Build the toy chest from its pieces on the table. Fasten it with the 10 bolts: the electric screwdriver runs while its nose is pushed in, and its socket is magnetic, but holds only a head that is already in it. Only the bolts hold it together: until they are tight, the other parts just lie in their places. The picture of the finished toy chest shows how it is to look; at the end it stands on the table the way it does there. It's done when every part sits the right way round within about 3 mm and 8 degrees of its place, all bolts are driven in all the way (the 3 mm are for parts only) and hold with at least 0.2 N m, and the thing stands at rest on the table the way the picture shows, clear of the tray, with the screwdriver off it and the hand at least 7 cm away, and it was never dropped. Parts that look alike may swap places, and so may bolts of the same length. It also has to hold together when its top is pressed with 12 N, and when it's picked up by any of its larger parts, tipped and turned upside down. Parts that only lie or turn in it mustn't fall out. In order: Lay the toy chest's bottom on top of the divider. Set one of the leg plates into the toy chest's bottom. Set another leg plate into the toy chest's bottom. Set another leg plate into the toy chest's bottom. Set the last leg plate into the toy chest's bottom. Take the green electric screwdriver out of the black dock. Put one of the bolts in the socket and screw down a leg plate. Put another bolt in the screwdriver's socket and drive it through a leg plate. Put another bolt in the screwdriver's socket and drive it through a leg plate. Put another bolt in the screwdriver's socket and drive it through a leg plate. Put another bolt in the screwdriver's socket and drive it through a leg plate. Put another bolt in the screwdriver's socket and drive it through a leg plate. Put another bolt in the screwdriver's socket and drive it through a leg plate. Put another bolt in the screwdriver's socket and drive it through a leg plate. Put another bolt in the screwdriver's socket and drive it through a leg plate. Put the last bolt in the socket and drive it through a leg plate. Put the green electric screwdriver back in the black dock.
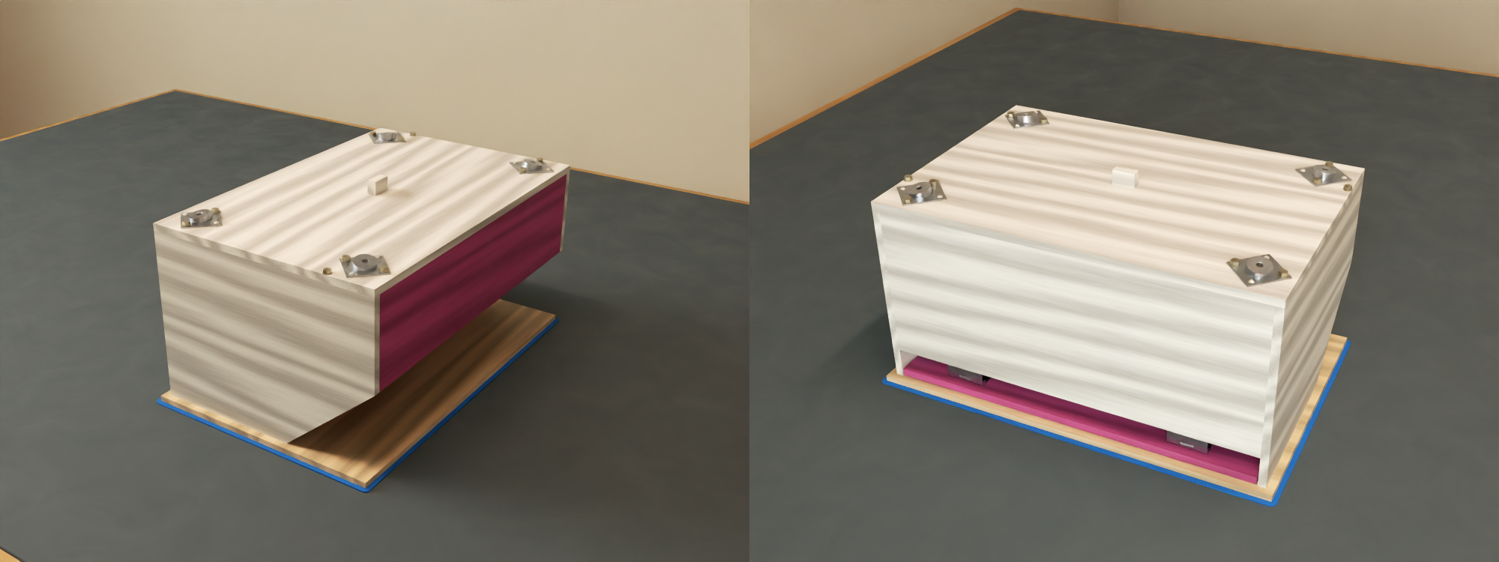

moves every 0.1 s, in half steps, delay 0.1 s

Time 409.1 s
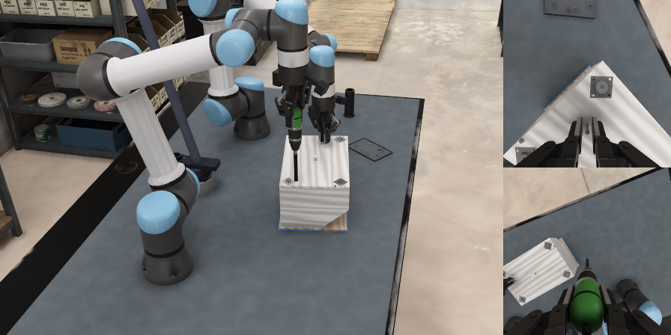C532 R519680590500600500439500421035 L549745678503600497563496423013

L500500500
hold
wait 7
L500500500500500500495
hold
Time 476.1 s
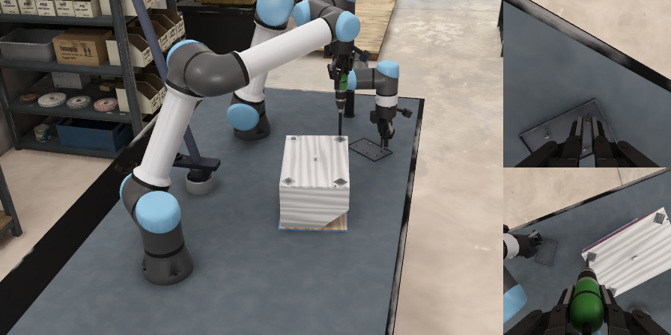C532 R562700687500600500439500421035 L609778725501600496517496402011

hold
hold
R500500500
hold
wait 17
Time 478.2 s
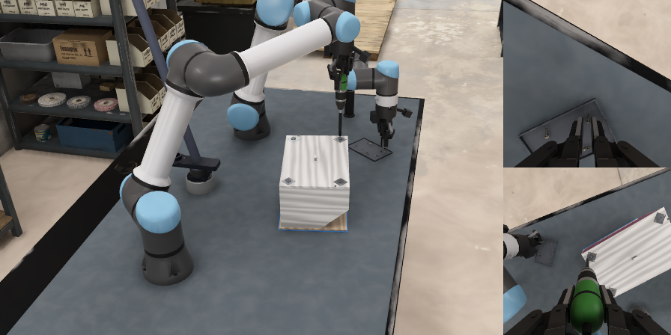C532 R562700687500600500439500421035 L609778725501600496517496402011

hold
hold
hold
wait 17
R500502500
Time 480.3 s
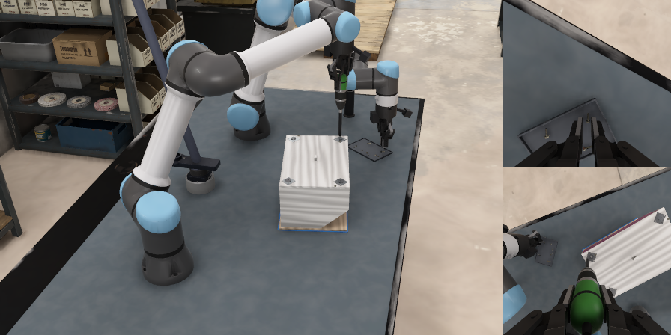C532 R562700687500600500439500421035 L609778725501600496517496402011

R500504500
R500508500
R500508500
R500508500
R500508500
R500508500
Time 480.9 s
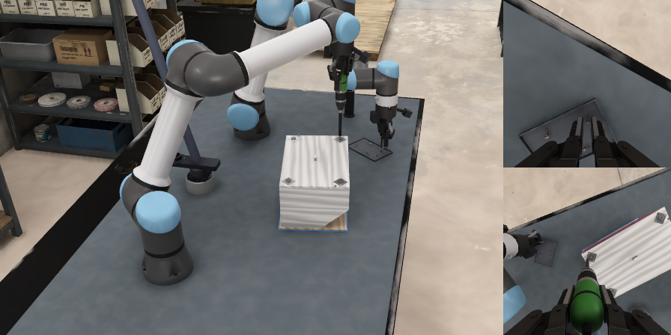C532 R562701687500600500439500421035 L609778725501600496517496402011

R500508500
hold
hold
hold
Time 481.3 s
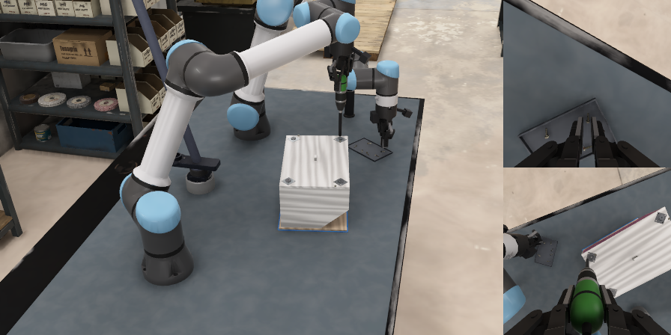C532 R562701687500600500439500421035 L609778725501600496517496402011

hold
R500510500
hold
L500502500500500496500
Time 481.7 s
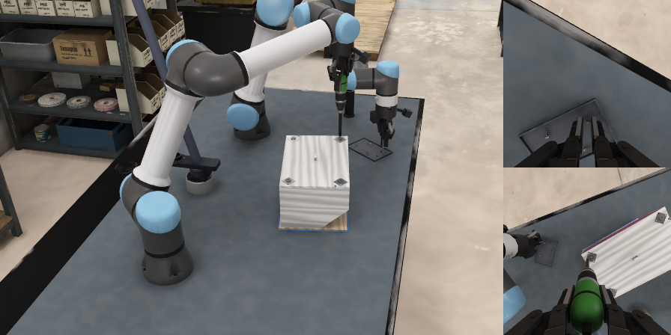C532 R562702687501600500439500421035 L609778725501600496517496402011

L500506500501498488500
R501510502 L500512500504498480500
L502516499505498473500
R500510500 L502514499504498476500
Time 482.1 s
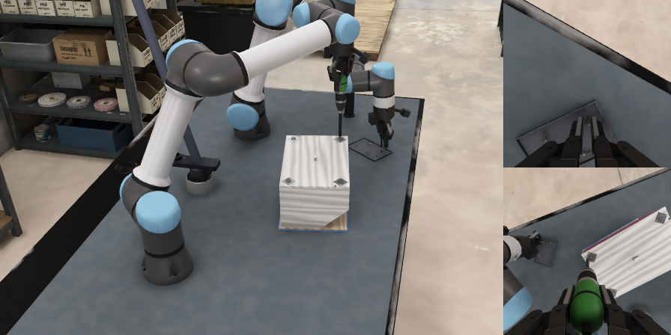C532 R562702687500600499439500421035 L609780725511599498517496402011

R500510500 L500512500504498485500
L501512497501498493500
L502510499
R500510500 L501508502
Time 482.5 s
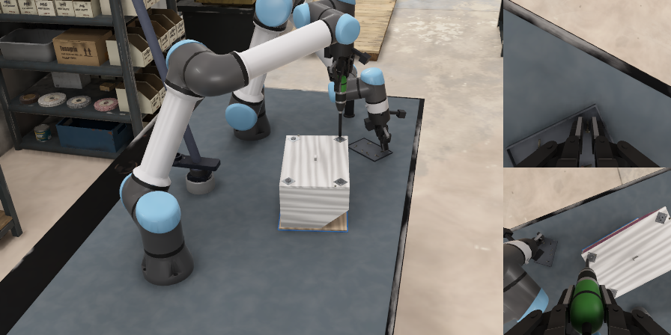C532 R562702687500600499439500421035 L609783724521598500519496402011

hold
hold
R502510499 L500500500500500500497
hold
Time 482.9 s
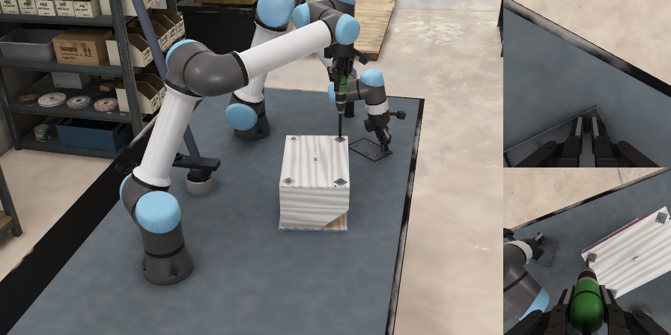C532 R562702687501600500439500420035 L610783724521598500519496402010

R500512500
hold
hold
hold
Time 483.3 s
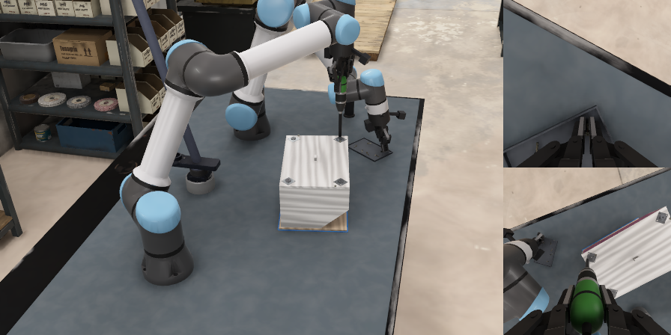C532 R562702687501600500439500421035 L610783724521598500519496402006

hold
hold
hold
hold
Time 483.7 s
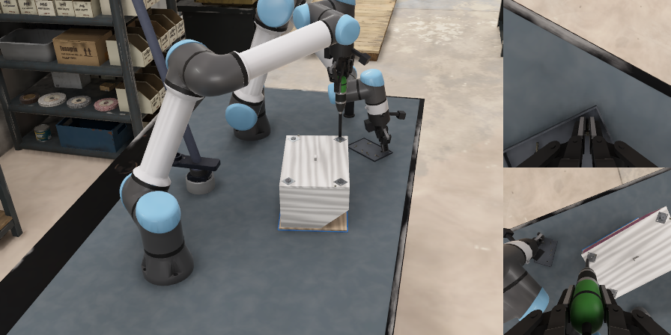C532 R562702687501600500439500421035 L610783724521598500519496402006

hold
hold
hold
R500512500 L500500500500500504500
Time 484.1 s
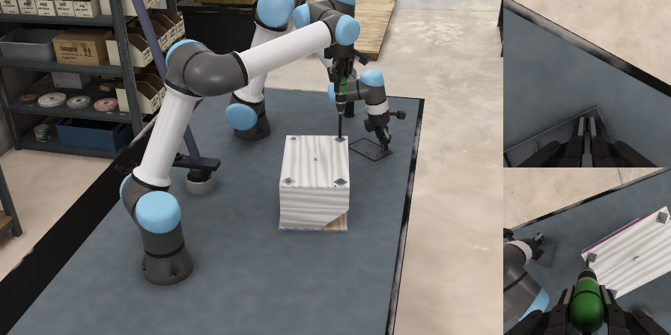C532 R562702687501600500439500421035 L610783724521598500519496402006

L500502500498500510500
L500502500497500517500
L500502500496500520500
L500502500496500520500
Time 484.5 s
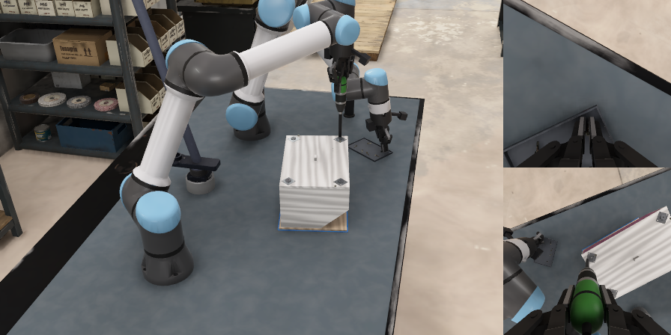C532 R562703687501600500439500421035 L610783724512599498519496402006

L497504499497500517500
L496504500497500512500
L493504499
L499502498
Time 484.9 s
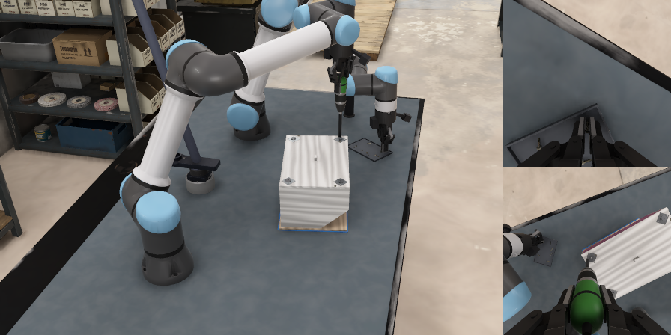C532 R562703687501600500440500420035 L609784725501600496520496402006

L502502499
L503502501
L503502501
hold
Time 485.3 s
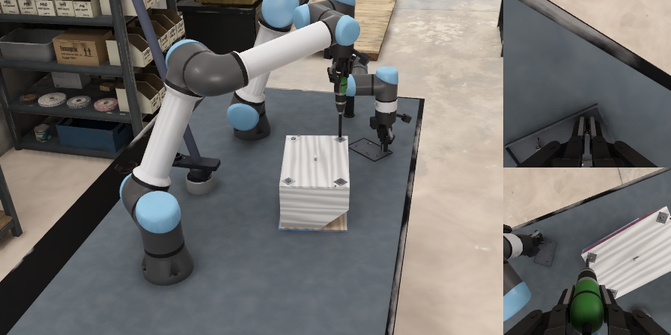C532 R562703687501600500439500420035 L609784724501600496520496402006

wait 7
L500502500
hold
hold
hold
hold
hold
hold
L500502500501500502494
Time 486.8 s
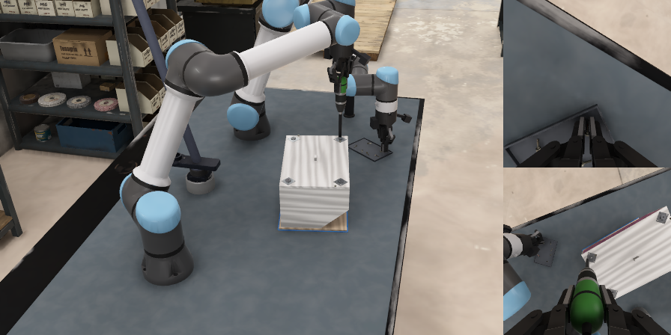C532 R562703687501600500439500420035 L609784724501600496520496402006

hold
hold
hold
hold
hold
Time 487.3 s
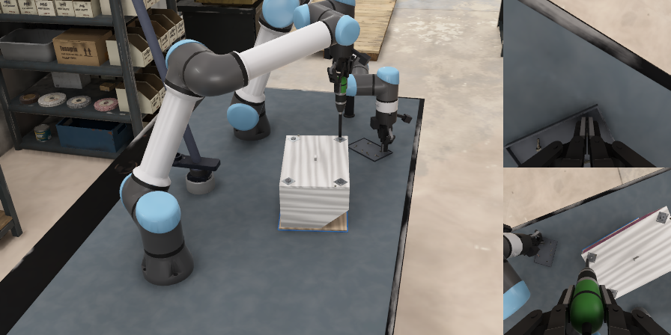C532 R562703687501600500439500421035 L609784724501600496520496402001

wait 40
R501508502 L500498500498500501500
R501504502 L497486497496498502500
R501498502 L490468492492494506500
R500492500 L479446483483490515500
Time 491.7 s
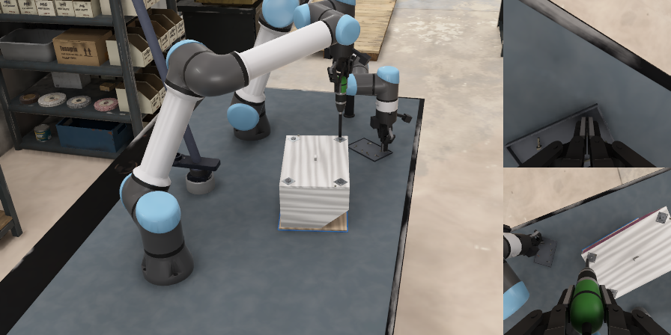C532 R562702687500600499439500421035 L609782724500600494521495402001

R500488500 L468432478474484525500
R498482501 L453420469466478536500
R497474499502498499500 L440418462459474545500
R497476497500496500500 L431422455457474551500
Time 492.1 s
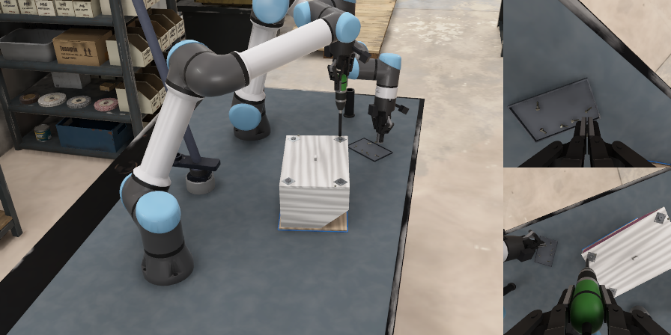C532 R562699687500600500439500420035 L600767718483595473536481409001

R495474494500488500500 L423430452457474555500
R486468489500478500500 L418434448458476557500
R475458481500466500500 L417438446462478560500
R464454475500454500500 L418442443464482561500
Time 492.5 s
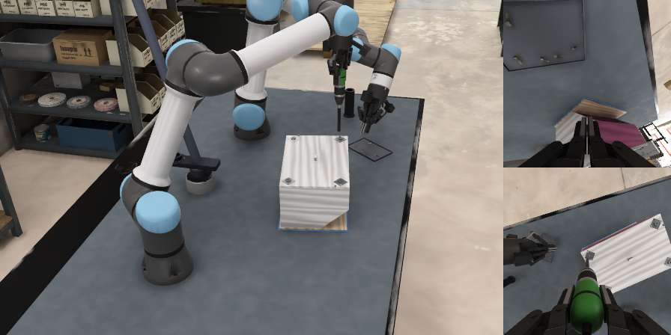C532 R560693685501600500450500413035 L583753707458571443561475425001

R458454471500448500500 L419446440465484563500
R455460470500450500500 L419450439465488563500
R459474473498458501500 L423456439470492558500
R468486478498470501500 L427466439476494549500
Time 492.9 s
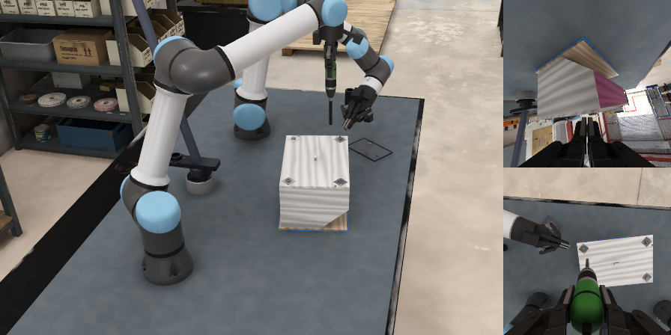C532 R551685679501600500484500401035 L565742695443533425577489437001

R477494484500480500500 L434476443481496535500
R487498491501490502500 L447486452488498521500
R493498494 L461492463494500511500
L478496477
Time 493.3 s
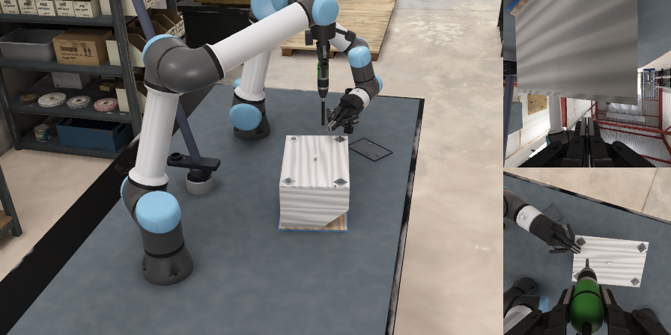C532 R547684676500600500498500400035 L553737683440511421579500439001

L490498487
L496500495
hold
hold
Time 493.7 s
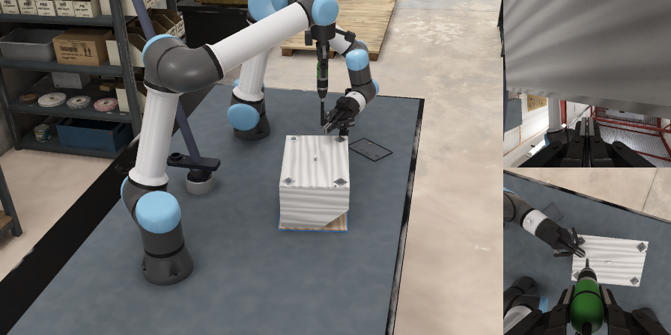C532 R546684676500600500497500400035 L550737681440510421579500439001

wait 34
R502502504
R506504508
R508506512
R511508515
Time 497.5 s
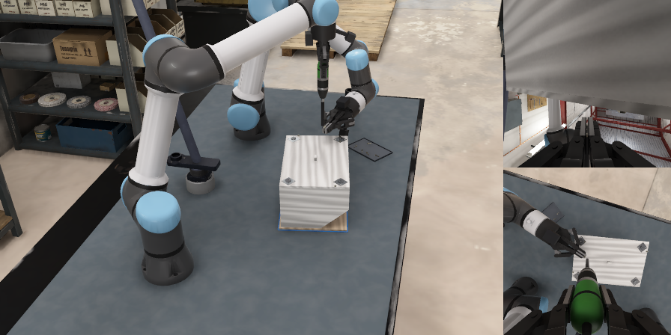C532 R547685677500600500497500400035 L550737681440510421579500439001

R510508511
R504506505
hold
hold
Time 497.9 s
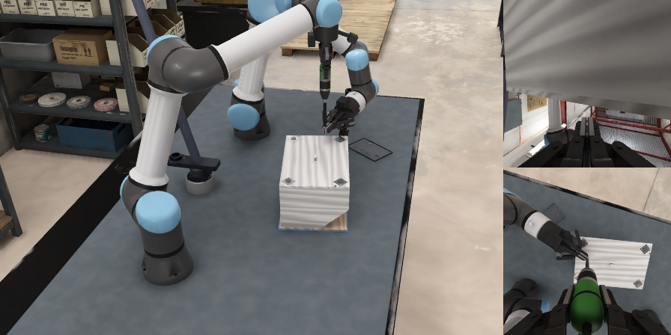C532 R549687678500600500497500400035 L550737681440511421579500439001

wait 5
R500500500
R500502500
R500504500499504498500
R500504500500518500500
R500502500500530500500
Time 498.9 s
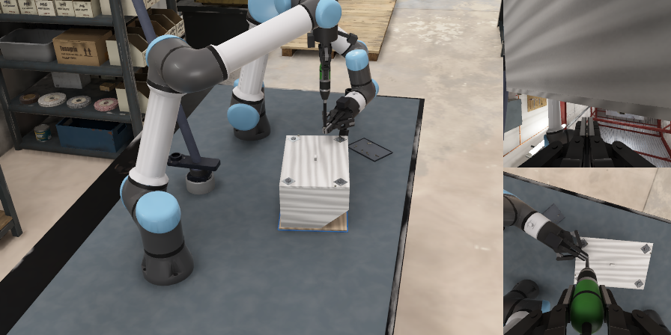C532 R549687679500600500491500400035 L550737681440511421579500439001

R500498500500536500500
R500498500500540500500
R500500500500540500500
R500502500500538500500
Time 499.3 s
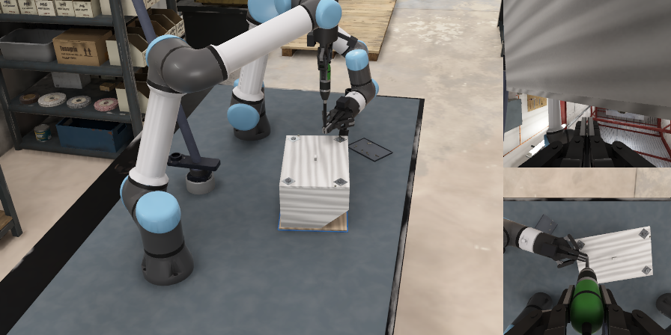C532 R549687679500600500464500407035 L550737681439511421579500439002

R500502500500538500500
R502500499500538500500
R502500499500538500500
R502500499500538500500
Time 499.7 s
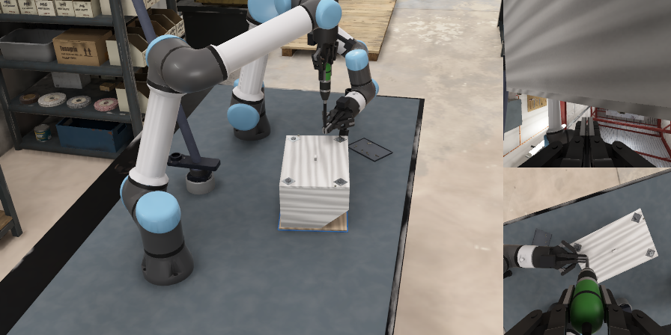C532 R549687678500600501439500421035 L550737681440511421579500439001

R500500500499540498500
R500500500497540499500
R500500500498538501500
R500500500500538500500
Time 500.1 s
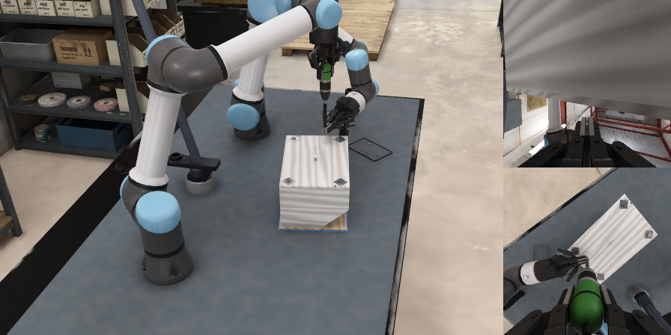C532 R549687679500600500418500443035 L550737681440511421579500439002

R497500499500538500500
R499502498500538500500
R500500500500538500500
R500500500498532501500
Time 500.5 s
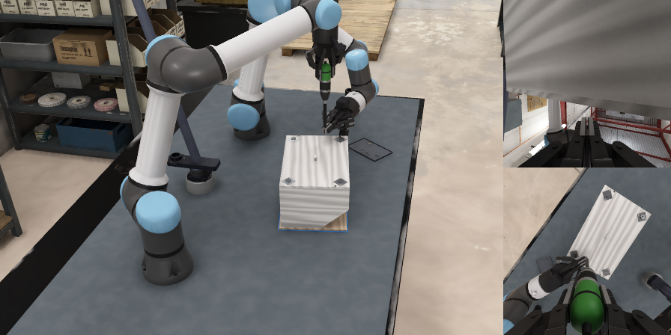C532 R549687678500600501405501469035 L550737681439511421579500439002

R500500500498510501500
R500500500500494500500
R500500500500496500500
R500500500500504500500 L500498500
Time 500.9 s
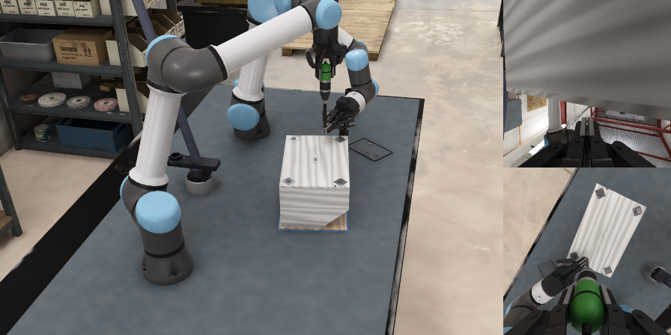C532 R549687678500600500404500472035 L550737681440511421579500439002

R500500500500502500500
R500500500500496500500
hold
hold
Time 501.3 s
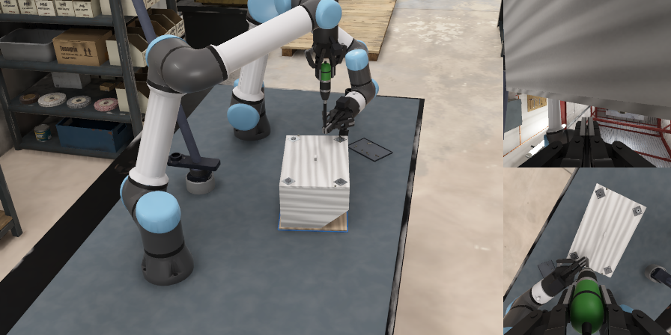C532 R549687678500600500404500472035 L550737681440511421579500439002

hold
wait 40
L500500500500500500514
L500500500500500500507
hold
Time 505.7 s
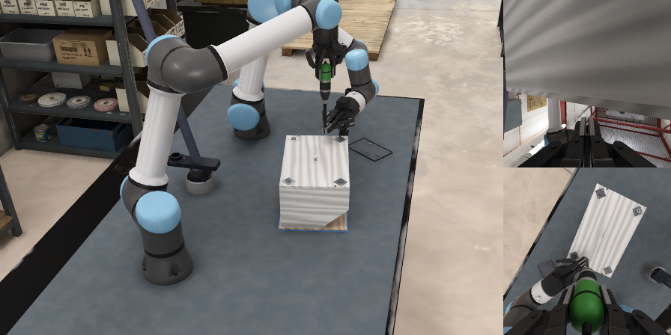C532 R549688678500600500404500472035 L550737681440511421579500439020

hold
L503500501499500498500
R500492500 L510502511499500494500
R500486500 L519504522500500485500
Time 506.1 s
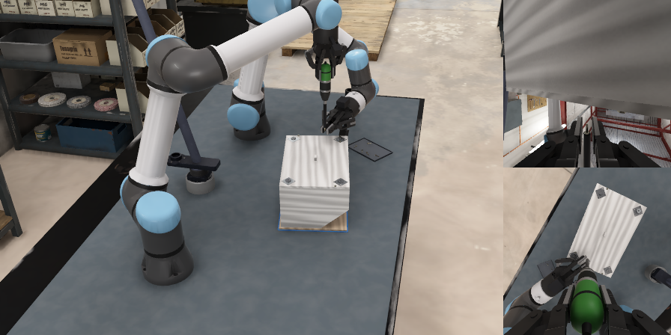C532 R549688678500600500404500472035 L551737681440511421579499439013

R500482500 L531506534502502471500
R500480500 L543512544501504455500
R500478500 L550518552503506439500
R498482496 L558524553504510428500
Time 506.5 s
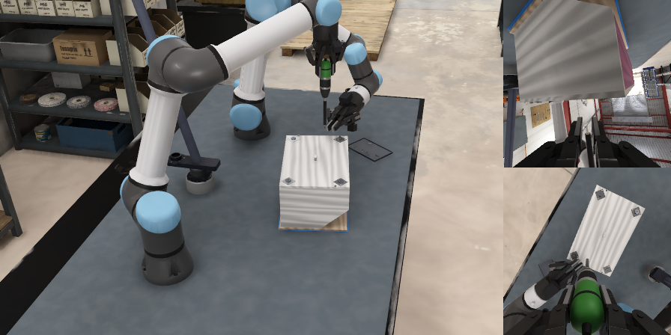C532 R549684678500600500404501472035 L558739689443526422575479438013

R493490490500498500500 L559526547507514424500
R485498476500494500500 L560530543508518423500
R474502459500488500500 L559534541513524423500
R467504443500482500500 L558538539516528426500
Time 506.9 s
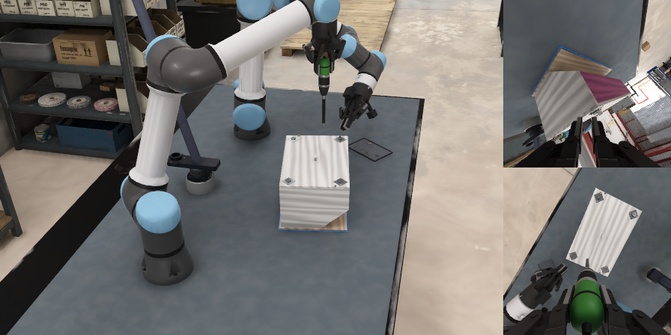C532 R546683675500600501405500469035 L571745699457557430546447429013

R457508432498476501500 L559544537517532428500
R450510426497472499500 L558546535521536431500
R448512425499470498500 L557548533524540434500
R449512422500470500500 L557550533528542436500
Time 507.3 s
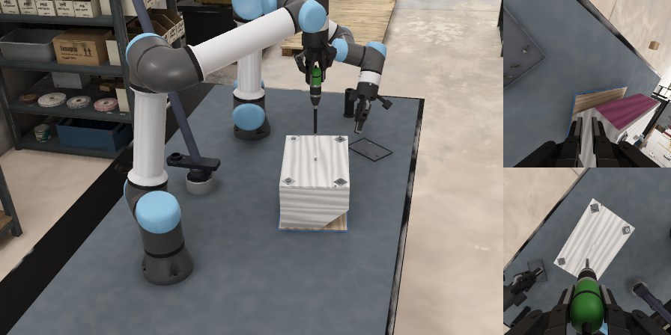C532 R537685660501600500413501451035 L584754707477582447498445416013

R450514422498470501500 L556554531532546441500
R451514423498470501500 L550556527535544446503
R452514425498470501500 L544560524534540454500
R456516428498472501500 L538560520529536462500
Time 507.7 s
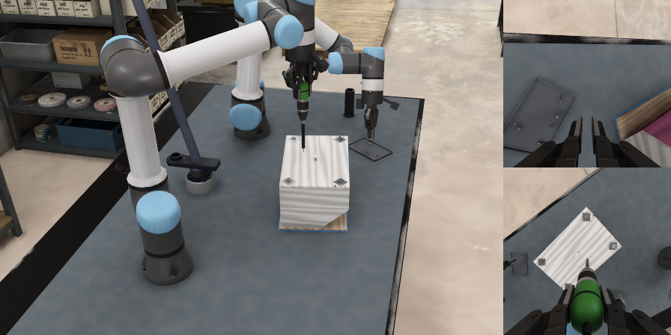C532 R526689643500600500426501433035 L596766714500596471452474416013

R460518437498476501500 L526554514522526472500
R465520448500482500500 L517544508516516482503
R473518462500488500500 L509532505508508490503
R484514474498494501500 L503520503503502497495
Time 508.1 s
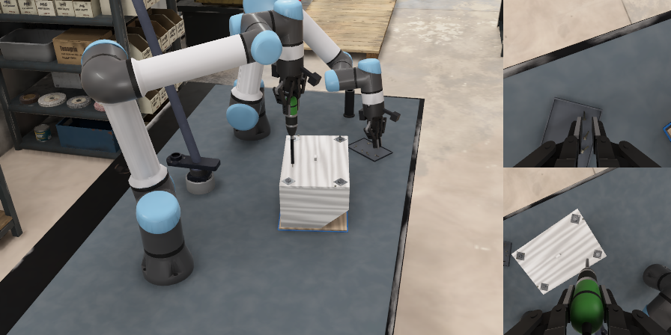C532 R518694630500600501438501422035 L601776717513598483436495424016

R491510486
R495506494
L500500500500500500506
hold
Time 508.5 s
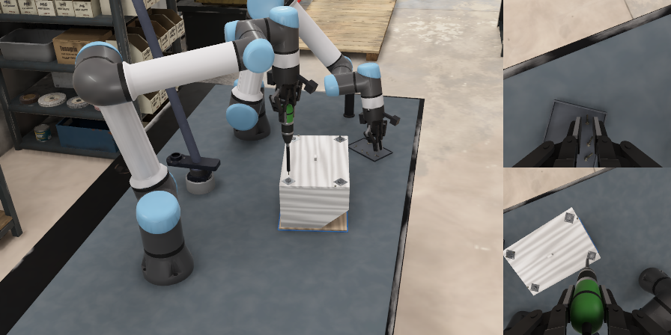C532 R516696628500600500439500421035 L602778717513598484436496424016

hold
hold
hold
hold
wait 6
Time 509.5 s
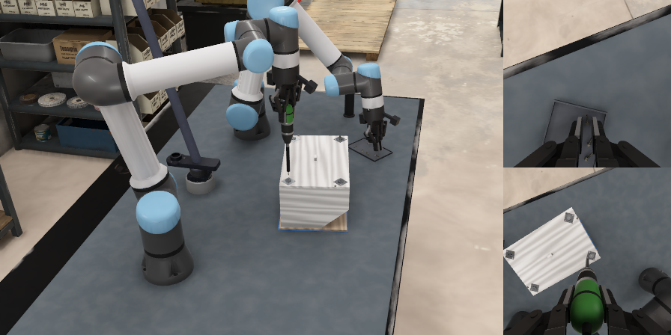C532 R516696628500600500439500421035 L602778717513598484435496424012

hold
hold
hold
hold
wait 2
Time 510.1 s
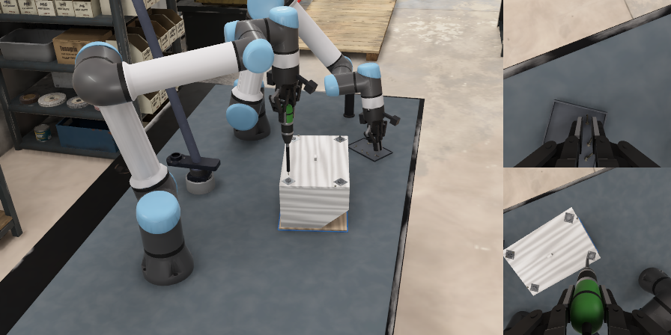C532 R516696628500600500439500421035 L602778717513598484435496424012

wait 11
R502500499
R502504499
R502506499
R499506498
